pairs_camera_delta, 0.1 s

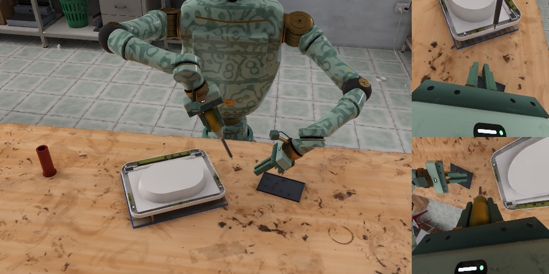R 29 -38 1197, 39 74 55, -91 40 12, 33. L 173 108 1264, -71 51 50, 23 -50 84, 11. Base. Camera 937, 0 -80 -60

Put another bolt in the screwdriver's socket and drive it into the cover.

R: position x=-33 y=-26 z=+22 rotation rx=+4.1 ry=-6.2 rz=+6.7 grip=-33 | L: position x=+8 y=-1 z=-2 rotation rx=-9.2 ry=+8.7 rz=+5.3 | base forward=+0 left=+0 turn_left=+0.0
